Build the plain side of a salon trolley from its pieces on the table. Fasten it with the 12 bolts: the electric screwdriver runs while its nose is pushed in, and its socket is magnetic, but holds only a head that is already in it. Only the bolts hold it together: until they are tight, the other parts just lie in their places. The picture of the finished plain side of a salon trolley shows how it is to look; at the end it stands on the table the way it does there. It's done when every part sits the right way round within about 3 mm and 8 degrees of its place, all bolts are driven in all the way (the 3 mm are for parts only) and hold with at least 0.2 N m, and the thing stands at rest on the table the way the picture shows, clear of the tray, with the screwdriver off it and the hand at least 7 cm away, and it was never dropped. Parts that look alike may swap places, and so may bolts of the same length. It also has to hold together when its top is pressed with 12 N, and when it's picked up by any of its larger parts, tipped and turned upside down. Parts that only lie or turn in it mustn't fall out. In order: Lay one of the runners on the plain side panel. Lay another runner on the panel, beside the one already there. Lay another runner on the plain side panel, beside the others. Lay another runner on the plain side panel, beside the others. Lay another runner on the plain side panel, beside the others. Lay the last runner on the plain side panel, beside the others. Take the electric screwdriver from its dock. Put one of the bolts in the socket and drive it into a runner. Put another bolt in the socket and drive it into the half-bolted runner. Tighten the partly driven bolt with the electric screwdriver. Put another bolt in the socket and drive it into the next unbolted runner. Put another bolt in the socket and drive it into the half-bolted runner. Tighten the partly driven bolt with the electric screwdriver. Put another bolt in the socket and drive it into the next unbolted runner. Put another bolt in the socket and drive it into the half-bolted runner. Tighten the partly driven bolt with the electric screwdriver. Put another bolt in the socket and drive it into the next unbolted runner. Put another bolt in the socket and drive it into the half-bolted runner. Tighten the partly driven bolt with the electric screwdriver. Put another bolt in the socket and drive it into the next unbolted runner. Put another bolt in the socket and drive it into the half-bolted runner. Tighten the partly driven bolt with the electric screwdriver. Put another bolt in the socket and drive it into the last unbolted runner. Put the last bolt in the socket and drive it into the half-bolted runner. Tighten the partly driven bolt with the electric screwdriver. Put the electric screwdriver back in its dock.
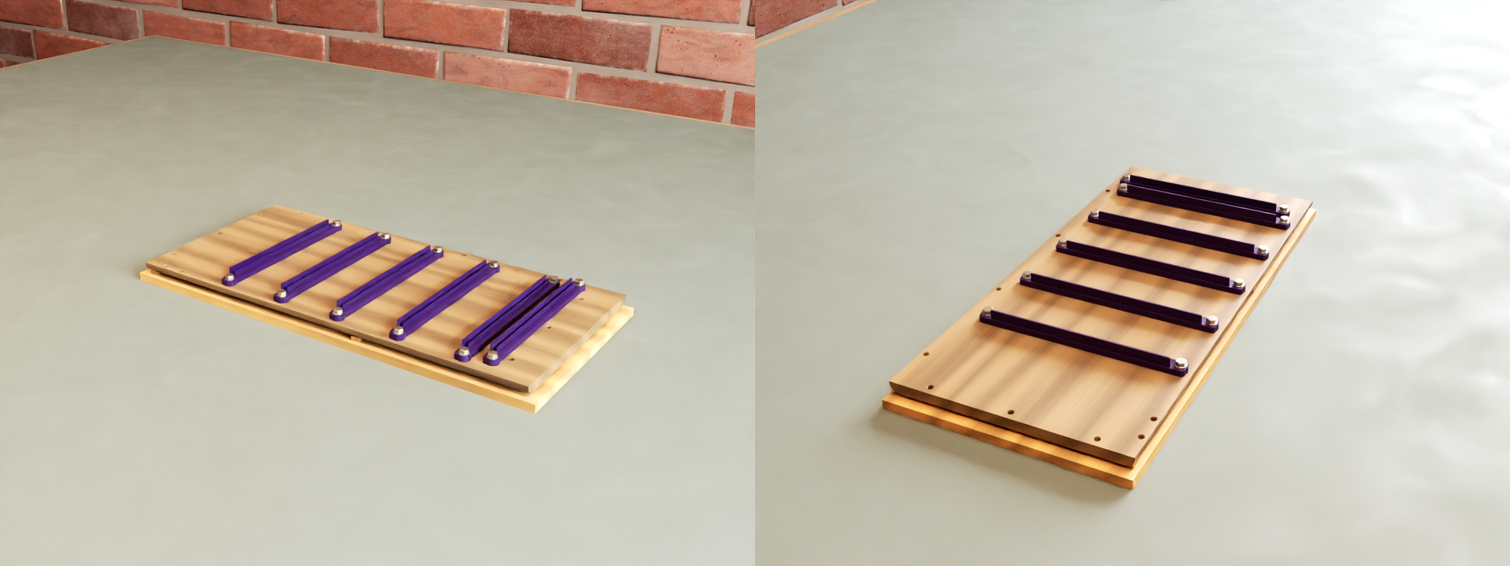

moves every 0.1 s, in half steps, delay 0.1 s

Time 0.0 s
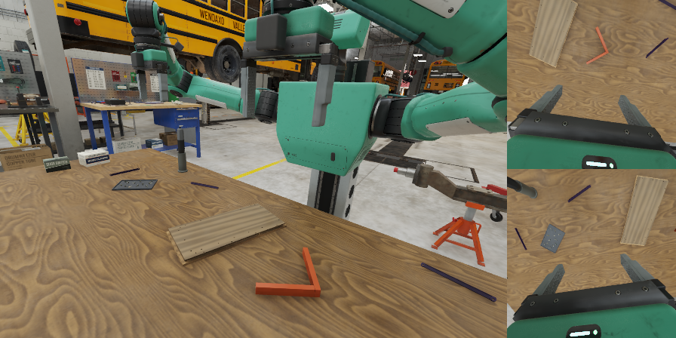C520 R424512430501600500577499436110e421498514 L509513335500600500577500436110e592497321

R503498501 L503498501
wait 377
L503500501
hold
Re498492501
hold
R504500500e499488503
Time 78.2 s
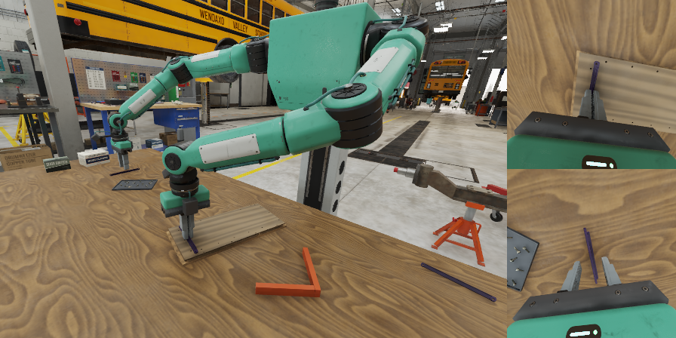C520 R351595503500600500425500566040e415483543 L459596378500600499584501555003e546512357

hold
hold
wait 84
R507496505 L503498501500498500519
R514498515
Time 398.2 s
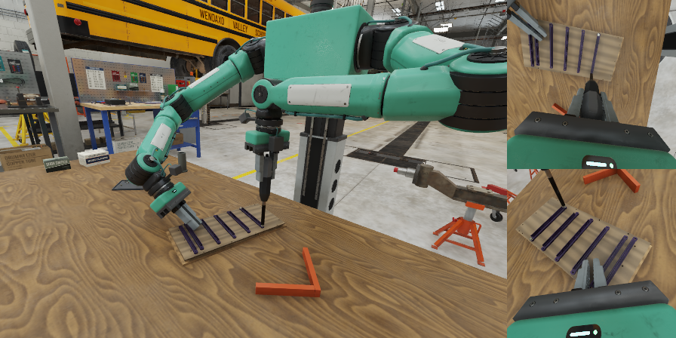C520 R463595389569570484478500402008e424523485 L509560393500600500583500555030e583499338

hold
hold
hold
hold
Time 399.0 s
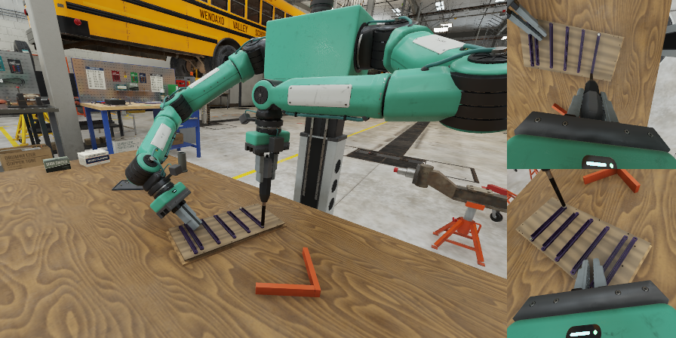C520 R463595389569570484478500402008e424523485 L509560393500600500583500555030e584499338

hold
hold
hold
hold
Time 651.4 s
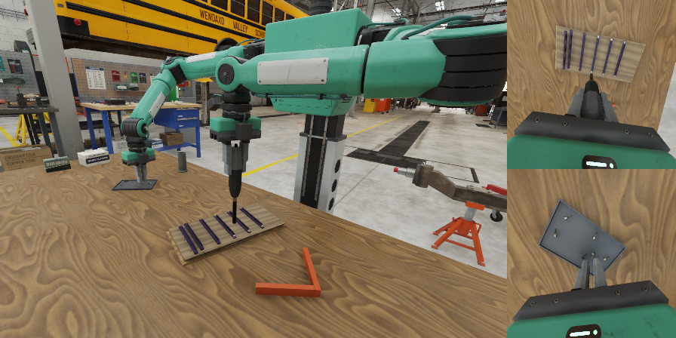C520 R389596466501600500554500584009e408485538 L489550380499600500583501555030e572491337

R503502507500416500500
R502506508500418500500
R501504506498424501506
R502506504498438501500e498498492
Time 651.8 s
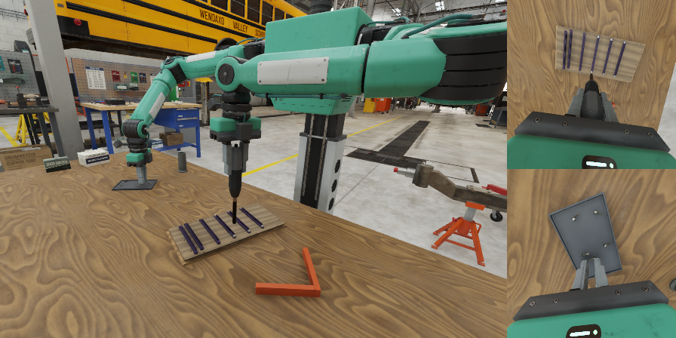C520 R389597467501600500495500600019e408484538 L489550380499600500583501555030e572491337

R502508504500456500500
R503510501500478500500
R504514500500494500500
hold
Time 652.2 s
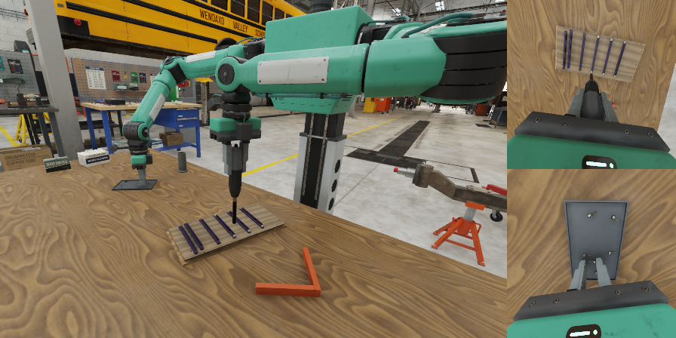C520 R389600468501600500468501595019e408485537 L489550380499600500583501555030e572490337

R504500503500500500481
hold
R503500501
hold
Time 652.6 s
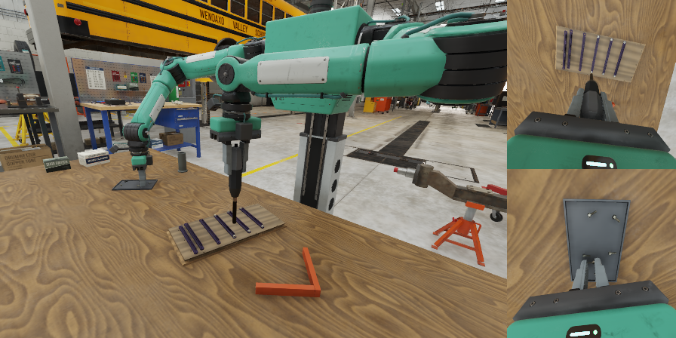C520 R389600468501600500467501595013e408485537 L490550380499600500583501555030e572490337

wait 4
R503498501
R504490500
R506482499
R513488498
R516498497
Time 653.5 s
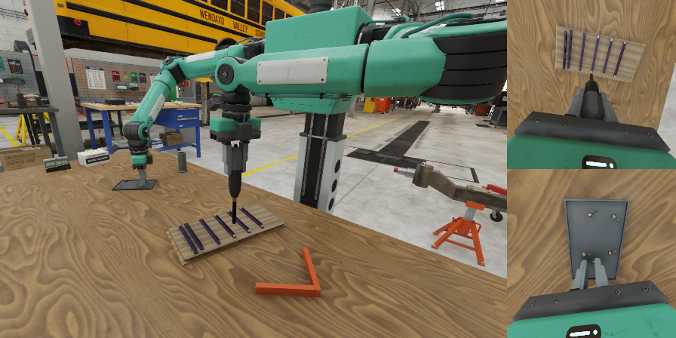C520 R390598468501600500467501595013e408484538 L489550380499600500583501555030e572490337

R510504497
R504506498
R503504501
R503500501501500502514
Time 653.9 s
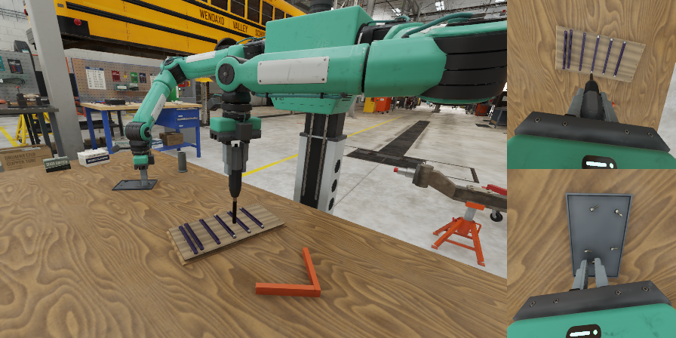C520 R391600467501600500467501595013e408485537 L489550380499600500583501555030e572490337

R503498501501500502509
hold
hold
hold
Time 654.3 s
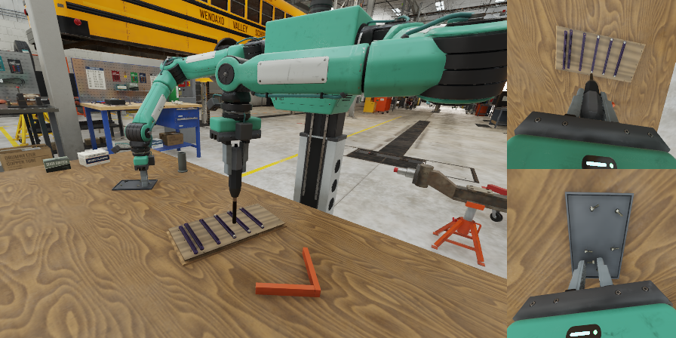C520 R391600467501600500467500595022e408485537 L489550380499600500583501555030e572490337

hold
R503494501
R503482501500504500500
R504472500498514501500
R505478496498538501500
R502490495500562500500
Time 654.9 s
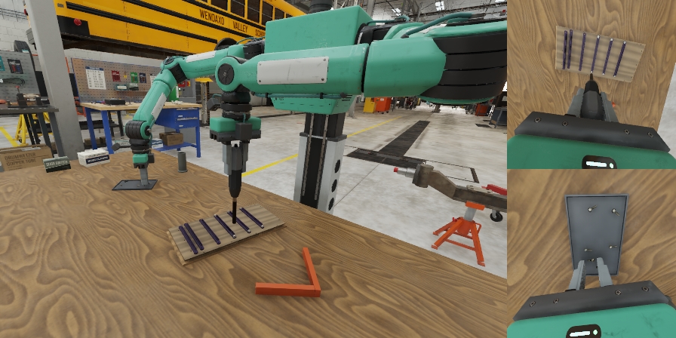C520 R391597467501600499472501596022e408484539 L489550380499600500583501555030e572490337

R502494495502576499500e497502488
R503494492500580500494
R503492492500578500500
R504492494500578500500
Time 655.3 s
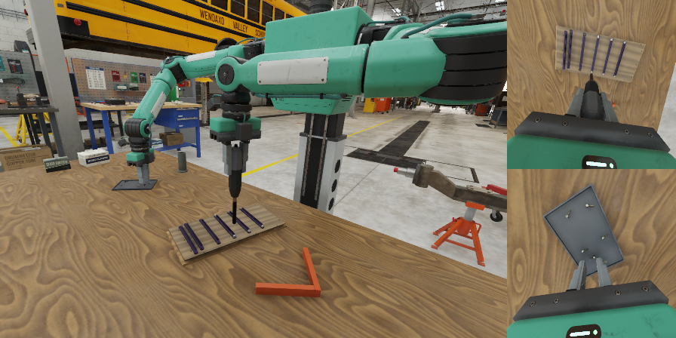C520 R391596466501600499525500597016e408484538 L489550380500600500583501555030e572490337

R504494494500578500500
R504494494500578500495e497500490
R505494496500574500500
R503492496500564500500
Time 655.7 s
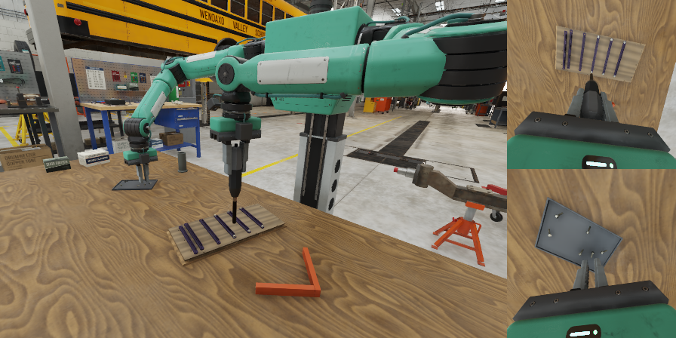C520 R392595464501600499576500565011e408484538 L489550380499600500583501555030e572490337

R504496498500546500500
R504496498500528500500
R504496498500512500500
R502496499501502502503
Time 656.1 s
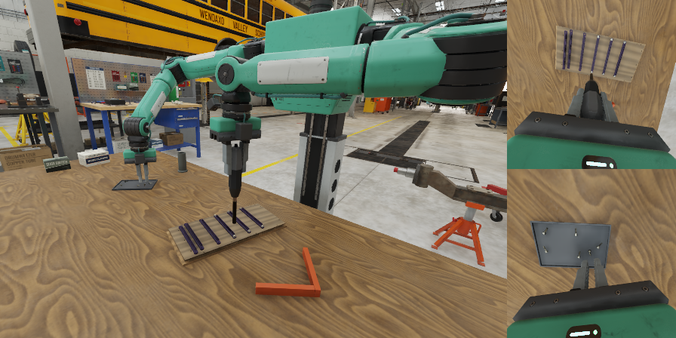C520 R392594464501600499594500534011e408485538 L489550380499600500583501555030e572490337

hold
R503498501500500500495
R503498501
hold
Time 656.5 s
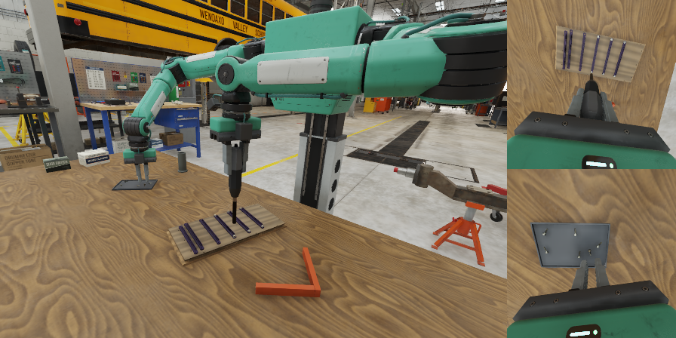C520 R392594464500600500595500532009e408485538 L489550380499600500583501555030e572490337

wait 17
R503498501 L503496501
R501506502 L495488509
R500516504 L486478522
R501520506 L474464539
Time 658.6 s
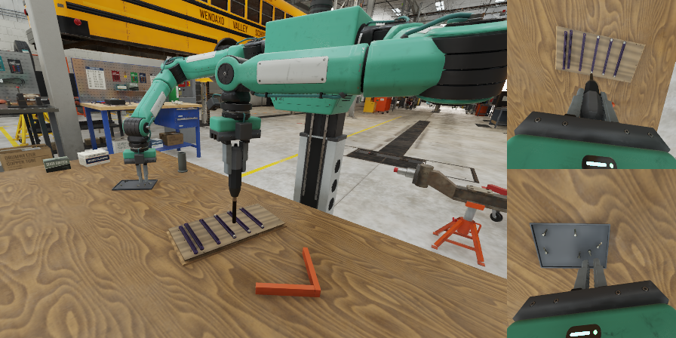C520 R392595464500600500595500532009e408485538 L488549382499600500583501555030e570490338

R501520506 L464454550
R502516504 L462450556
R501510502 L462452556
L463452553
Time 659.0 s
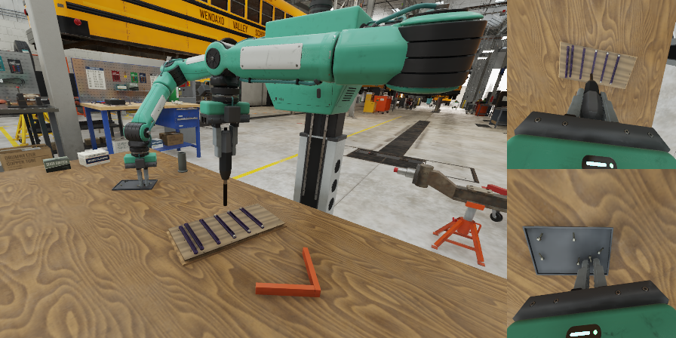C520 R391600465501600500595500532009e408487536 L480540393500600500583501555030e557486342

R503500501500500500491 L468456549
L477464535
L486476522
L496488511
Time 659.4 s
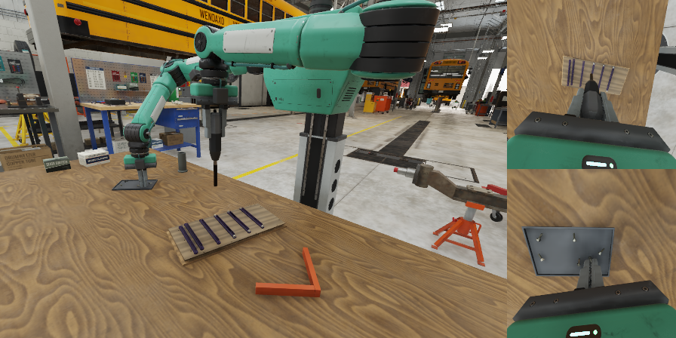C520 R391600465501600499595500532002e408487536 L474532401500600500583501555030e549483346

L501494502
hold
R503496501
R504480500
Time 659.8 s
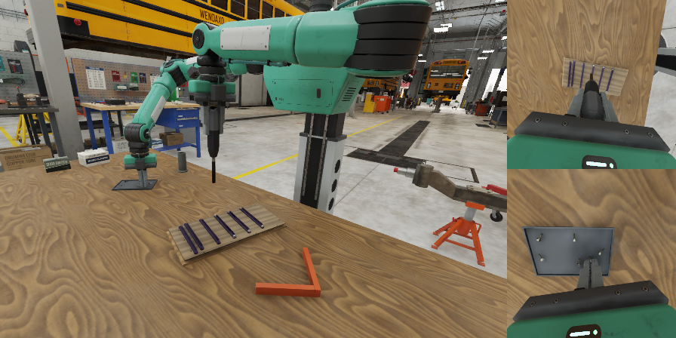C520 R391600465501600500595500532002e408487536 L473531402499600500583501555030e548482347

R505460497500498500500
R515444490500480496500
R531442481500458487500e496478495
R543462470499440480500
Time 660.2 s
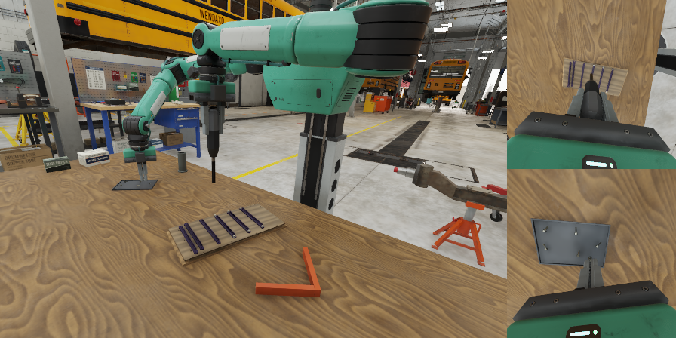C520 R393591463503600500590497543002e408484539 L473531402499600500583501555030e548482347

R552484464496426478500
R555494462492422475500
R554492465489422472500
R556490464484424472500
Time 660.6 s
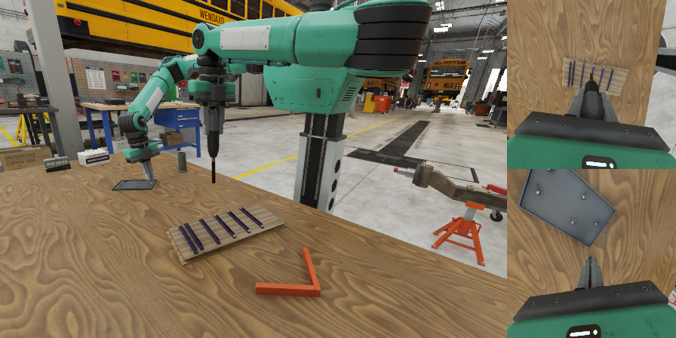C520 R404588455521598502553487584002e407484533 L473531402499600500583501555030e548482347

R554492465481426474500
R554494465476424474500e495516458
R553494463474426473500
R553492462471428472500
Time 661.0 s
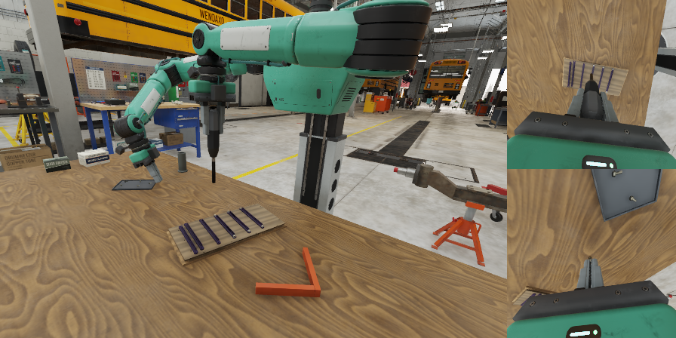C520 R417587446541591505489500599002e406489523 L473531402499600500583501555030e548483347

R554492465468430471500
R552492466464432471500
R552492464459434471500
R551490462457436470500
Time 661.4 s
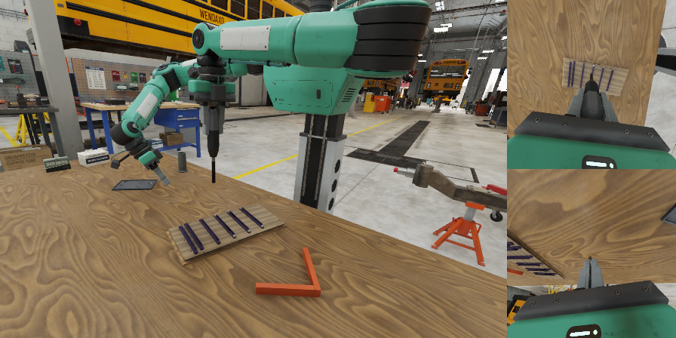C520 R428585438558581507445533576002e407495516 L473531402499600500583501555030e548482347

R551490462455438471500
R553492462452440470500
R554490461450442469500
R553490463447446468500
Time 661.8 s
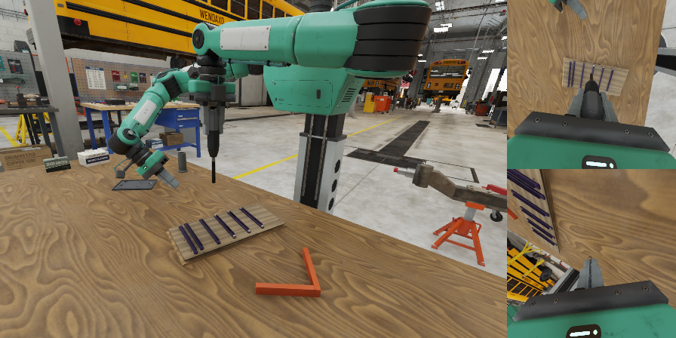C520 R437584430570571509431564534002e408501509 L473531402499600500583501555030e548482347

R552490464444448467500
R552492464442450468500
R552492464441454469500e524538457
R552490464438458468500
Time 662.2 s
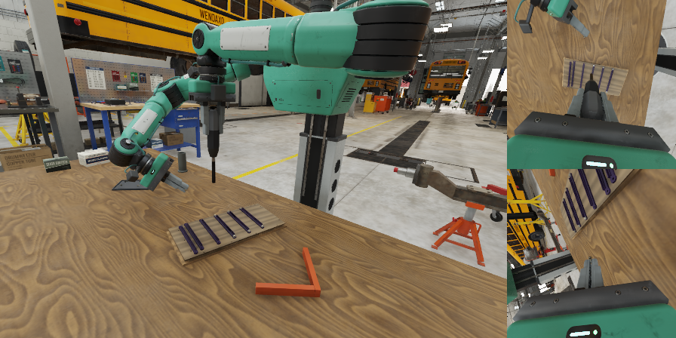C520 R448582422582556511447582477002e413511501 L473531402499600500583501555030e547482347

R552488464435462467500
R552488464433464466500
R550488465433466466500
R552490464431470467500
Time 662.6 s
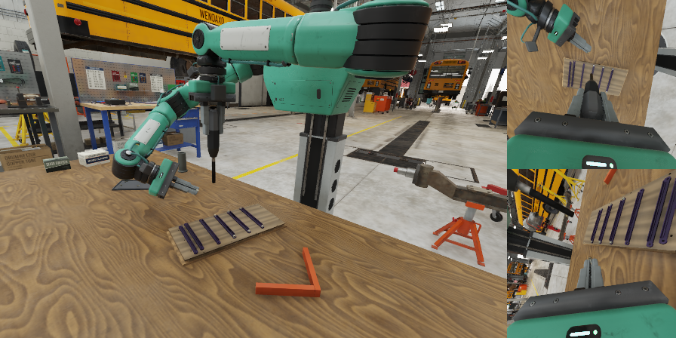C520 R460580413592538513485561422002e421522491 L473531402499600500583501555030e547482347

R552492464431474467500
R548490466432478468500
R544490468437484470500
R533494477451488477500
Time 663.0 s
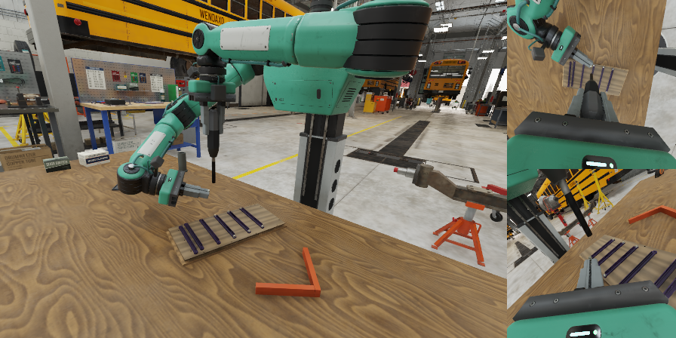C520 R469578406596523513508521403002e427529485 L473531402499600500583501555030e547482347

R521496488469494486500
R511496495486498493500
hold
hold
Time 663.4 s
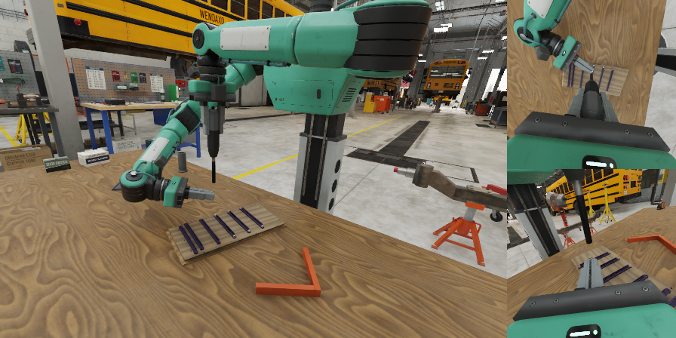C520 R473578403598516513513500401002e432533481 L473531402499600500583501555030e547482347

hold
hold
hold
R503498501
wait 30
L502504504
L503518505
L503526505
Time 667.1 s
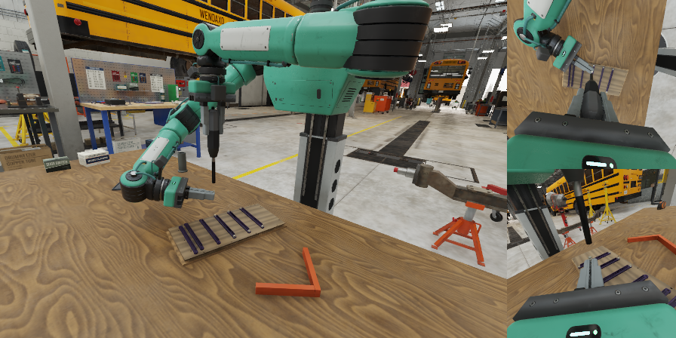C520 R473578403598517513513500401002e432533481 L473532402499600500583501555030e547483347

L504526503
L504518503
L504508503
L503502501
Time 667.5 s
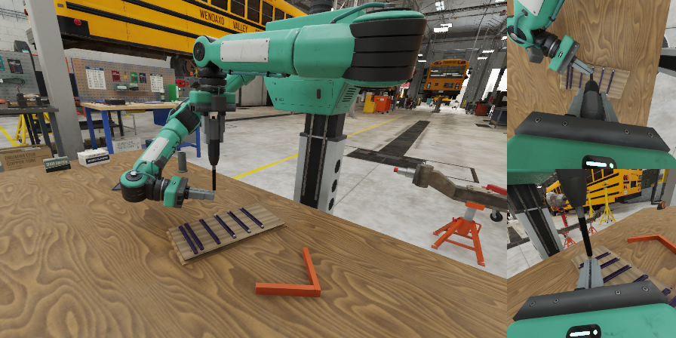C520 R473578403598517513513500401002e432533481 L473538403499600500583501555030e547486347

R503496501 L501498497
hold
L504498498
L507498501497496499500
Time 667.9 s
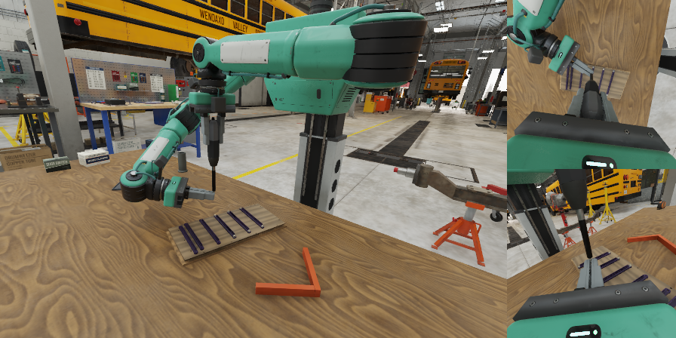C520 R473578403598517513513500401002e432533481 L473538403499600500583500555030e548486347

L508498503497488499500
L506498504499478498500
L502498504499470498500
L499498503499466498500
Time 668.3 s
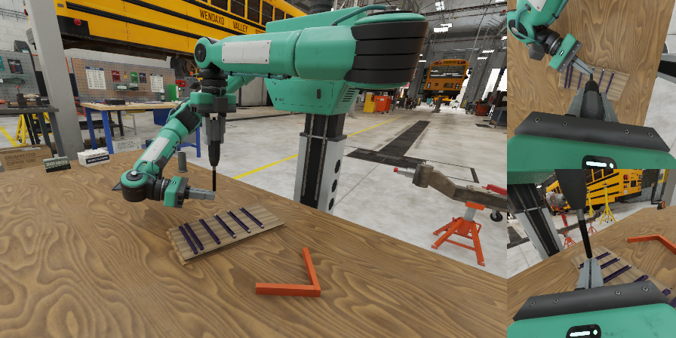C520 R473578403598517513513500401002e432533482 L473538403499600500576501565030e548487347

L498498501499462498500
L499498498500460500500
L503498496500458500500
L505498497500462500500
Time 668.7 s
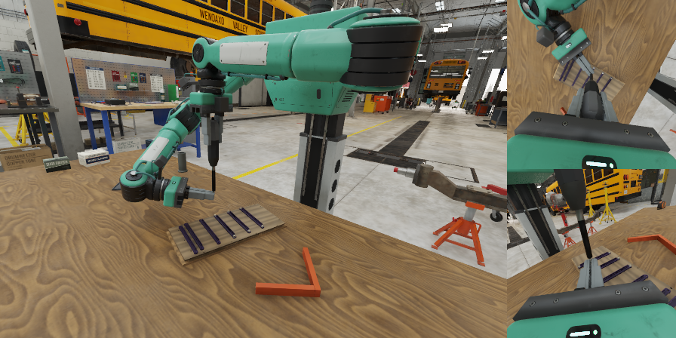C520 R473578403598517513513500401002e432533481 L472538403500600499557501582030e547487348

L506498499500472500500
L505496502498496501500
L504496503497530499500
L503496501499554498500
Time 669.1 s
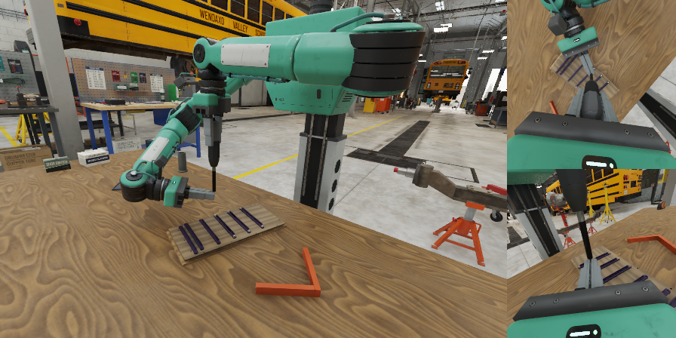C520 R473577403598517513513500401001e432533481 L473538403499600500541501591030e548489348

L503496501499564498500
L504496500500568500500
L504496500500568500500
L504496500499568498500
